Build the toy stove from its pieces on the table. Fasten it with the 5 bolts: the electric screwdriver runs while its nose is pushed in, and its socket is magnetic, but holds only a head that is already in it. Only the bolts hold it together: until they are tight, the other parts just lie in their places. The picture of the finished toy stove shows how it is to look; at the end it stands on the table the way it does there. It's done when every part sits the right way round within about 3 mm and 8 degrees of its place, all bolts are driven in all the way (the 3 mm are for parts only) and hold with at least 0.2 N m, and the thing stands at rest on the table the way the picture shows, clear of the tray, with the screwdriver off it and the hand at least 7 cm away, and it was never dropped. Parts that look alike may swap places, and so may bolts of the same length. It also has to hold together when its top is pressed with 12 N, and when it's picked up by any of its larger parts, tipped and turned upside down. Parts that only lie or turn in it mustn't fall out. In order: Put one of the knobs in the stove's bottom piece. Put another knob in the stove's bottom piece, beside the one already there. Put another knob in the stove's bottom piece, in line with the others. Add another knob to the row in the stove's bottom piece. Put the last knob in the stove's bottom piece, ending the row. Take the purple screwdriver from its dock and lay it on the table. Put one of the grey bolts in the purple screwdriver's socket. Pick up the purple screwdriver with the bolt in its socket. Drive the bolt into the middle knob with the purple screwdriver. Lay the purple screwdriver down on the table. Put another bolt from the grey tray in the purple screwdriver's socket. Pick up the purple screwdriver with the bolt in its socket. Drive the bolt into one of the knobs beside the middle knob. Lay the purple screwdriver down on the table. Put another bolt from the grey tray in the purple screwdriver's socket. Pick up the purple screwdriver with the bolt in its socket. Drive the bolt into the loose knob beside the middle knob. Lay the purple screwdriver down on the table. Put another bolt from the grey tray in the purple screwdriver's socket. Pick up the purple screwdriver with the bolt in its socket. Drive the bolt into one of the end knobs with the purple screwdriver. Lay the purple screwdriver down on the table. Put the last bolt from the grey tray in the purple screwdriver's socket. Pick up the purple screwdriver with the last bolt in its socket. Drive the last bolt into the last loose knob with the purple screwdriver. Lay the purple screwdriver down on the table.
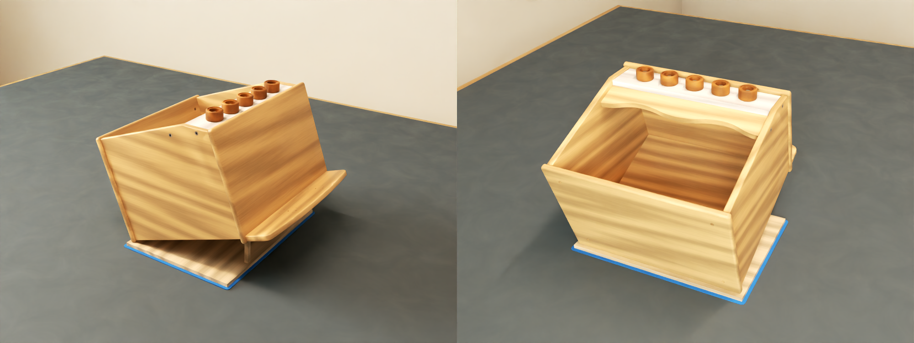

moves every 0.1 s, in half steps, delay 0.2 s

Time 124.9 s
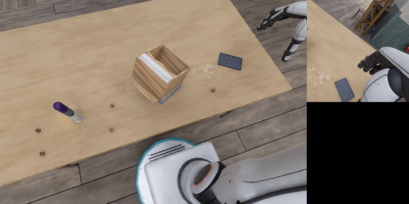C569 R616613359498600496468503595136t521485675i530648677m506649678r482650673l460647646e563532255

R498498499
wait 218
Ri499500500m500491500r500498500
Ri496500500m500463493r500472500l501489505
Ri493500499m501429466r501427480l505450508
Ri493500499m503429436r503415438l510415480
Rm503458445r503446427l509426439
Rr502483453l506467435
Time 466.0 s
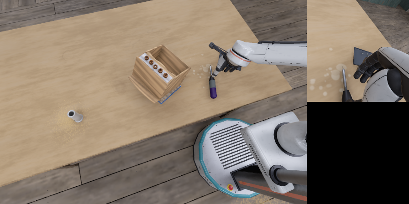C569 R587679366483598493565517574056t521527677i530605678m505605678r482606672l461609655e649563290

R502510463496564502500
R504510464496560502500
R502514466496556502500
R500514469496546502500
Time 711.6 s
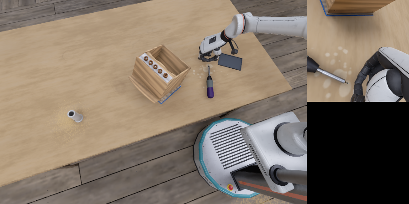C569 R586697397531595495407532520000t525559654i527573656m509563595r486559584l470558576e643577320

R506456502500502514500i501494497
R503478499500500507500t501505498m500501498r500501498l500500499
hold
Rt500505498i500496497
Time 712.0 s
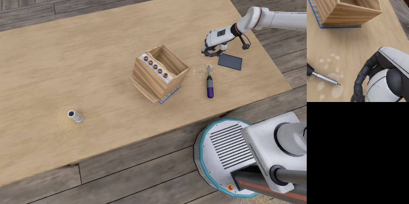C569 R587687398517598497404517521000t525559654i527572656m509564591r486560581l469559574e650572316

Rt500504498m500499501r499500500l501500500
hold
Rt501505498i501494497
Rt501506498m500500499
Rm500501499r500500499l500500499
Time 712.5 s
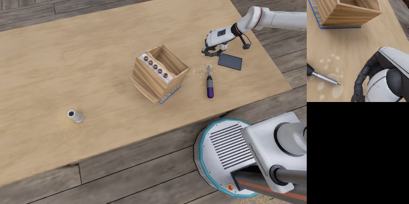C569 R586687398517598496404517520000t524559654i527573657m509563591r485560581l469559574e650572316

Rt501504498i501496497
Rt501503499i501497498m500500501r500500501l501500501
Rt501503498i501496497m500499502r500500502
Rt501505498i501495497r500500501
hold
Ri501494497m500501499r500500499l500500499
hold
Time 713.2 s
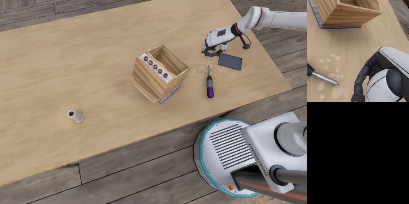C569 R586687398517598496404517520000t525560654i527573656m509563592r486560582l469559574e650572316

Rt501504498i501495497
Ri501496497l501500500
Rm500500501r500500501l501500501
Rt501505498i501495497
Rt501506497i501494496m500499500r500501500l501500500
Rm500500499r500501498l500501499
Ri501494497m500500498
Rl500500499
Rl501500499
Rt500505498
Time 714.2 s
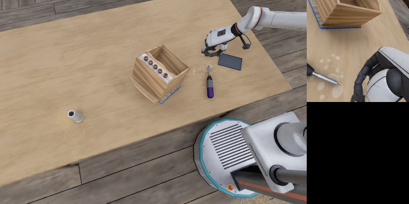C569 R586687398517598496404517520000t525560654i527573656m509563591r486561581l469559574e650572316

hold
Ri500495497
Rt500504498m500500501r500500501l501500501
Rt501504498l501499501
Rm500500502
Rm500500501
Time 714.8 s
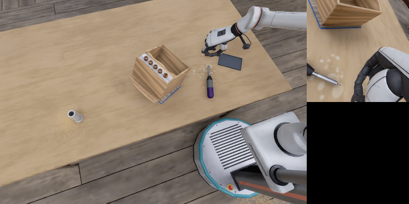C569 R586687398517598496404517521000t524560654i527573656m509563590r486561581l469559573e650572316

Rt501505498
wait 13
Rt501504499i501496499
Rt501496507i498509511m500495508r500498503l500500501
Rt501469522i498536523m498499541r500492527l503492510
Rt497442522i497556520m496539576r497517573l504495546
Rt498439512i503557507m496575572r495564586l498532575
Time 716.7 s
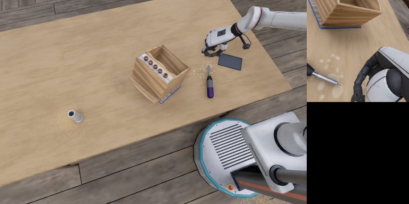C569 R586687398517598496404517520000t525557659i526579665m509559597r486559584l469558575e650572316

Rt499459500i505535498m499574539r495588558l487588560
Rt499480497i505517497m500542509r499564516l488585524
Rt499491498i503507498m501521499r501525499l495547495
R503498499m500513500r501515497l500515494
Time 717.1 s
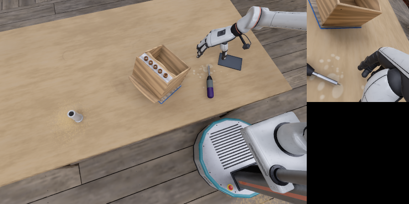C569 R586687398517598496404517520119t523494677i527642679m505626678r481615675l466592655e650572317

Rl500509496
Rr500507499l499511495
hold
hold
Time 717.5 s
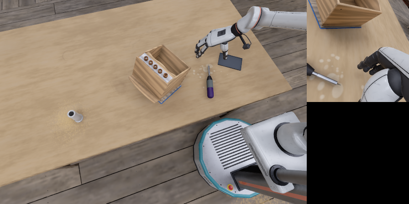C569 R587687398517598496404517520136t522485675i530644678m506649678r482649673l461643648e650572317

R501496498t500507502i500501500m500498500r500498500l500498501
R502486494500506500500t500512502i500495500m500492500r500492500l500495503
R501472487499516502500t500515501i500491500m500488500r500488500l500491504
R501470479499528502500t499511500i500490500m500489500r500488500l500490505
R501476477500540500500t499508499i500490499m500489499r500488500l500494503
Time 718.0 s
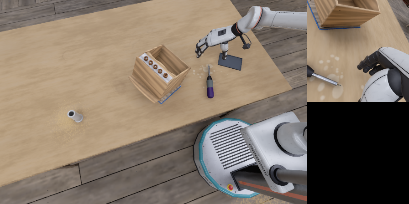C569 R586686397517598495404517524127t522494677i530640679m506644678r482644673l461642649e650572316

R500484474500548500500t500510500i500490500m500489500r500488500l500495502
R500486474501550503500t500511500i500490500m500488500r500488500l500492503
R501490477502544501500t500511500i500488500m500488500r500488500l500488502
R499490478502540501500t500509500i500489500m500488500r500488500l500489500
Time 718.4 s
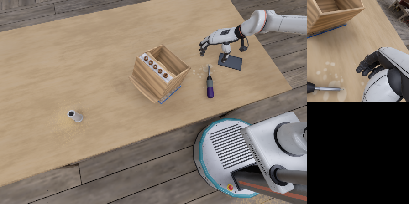C569 R586681392514599490416517552099t521508677i530627678m506629678r482628673l461630654e653567307

R499492478500536500500t500509500i500489500m500488500r500488500l500491499
R501494479500532500500t500509500i500488500m500488500r500488500l500490500
R502496482500532500500t500509500i500495500m500495500r500495500l500495500
R501496484500532500500t500502500i500495500m500495500r500496500l500495500
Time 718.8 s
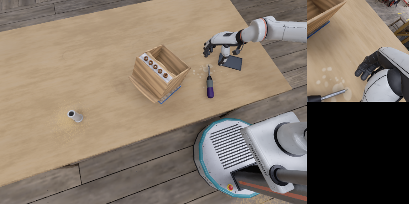C569 R586680388509599487434516573074t521518677i530614678m506615678r482614673l461616655e655564299

R499496483500532500500t500503500
R501498484500532500500m500499500
R502496482500534500500t501508499i500495499m500498500
R500496481500536500500t500501500i501500500m500499500
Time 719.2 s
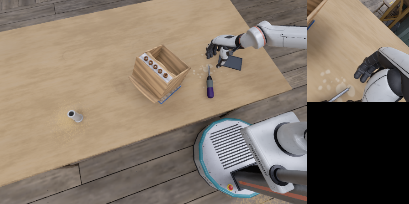C569 R586679384504599484456516589059t521526677i530605678m506606678r482606673l461609655e655563295

R499498478500542500500i500501500
R502500475498548499500
R502498471500554500500t500499500
R501498468500558500500
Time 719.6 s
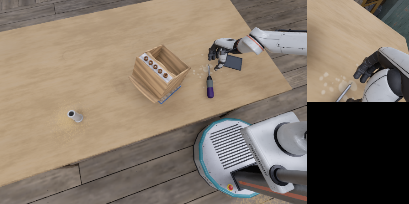C569 R585679380498599484485516598055t521528677i530604678m506605678r482606673l461609655e655562292

R501498468498560499500
R501500468497564501500
R501504465497564501500
R501504465497562501500
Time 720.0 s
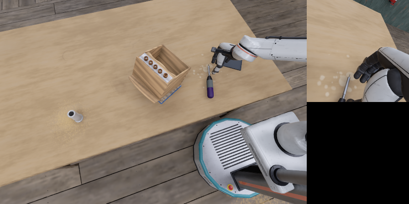C569 R585678373490599487529515595056t521528677i530605678m506605678r482606673l461609655e653562290

R500504467497562501500
R501506465497562501500
R501506465497562501500
R499508464496562502500
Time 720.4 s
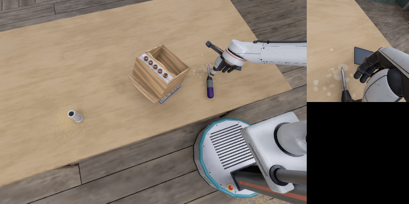C569 R584679367483598493569516571056t521528677i530605678m506605678r482606673l461609655e647564292

R499508464496562502500
R502510463494562501500
R501512465494558501500
R500514467496550502500
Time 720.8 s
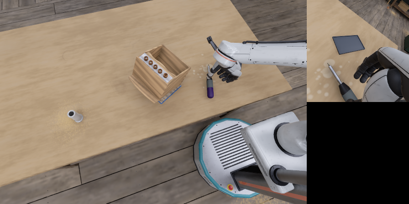C569 R584681360480598502593518532056t521528677i530605678m506605678r482606673l461609655e641566294

R498518473496538502500
R499520478497526501500
R500514488497512501500
R502504494
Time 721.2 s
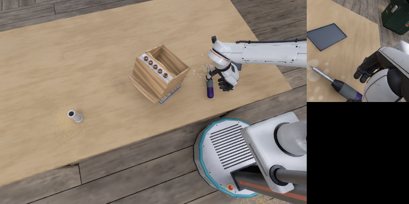C569 R584684354481598508598519498056t521528677i530605678m506605678r482606673l461609655e637569297

R504500498499500502500
R503498499
hold
hold
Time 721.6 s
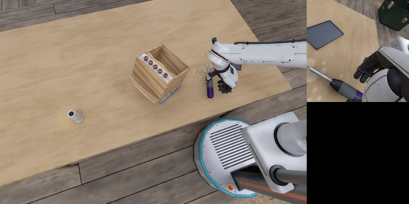C569 R584686353481598508598520495056t521528677i530605678m506605678r482606673l461609655e636569297

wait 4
R501500498
R498516499
R497538498
R498546499
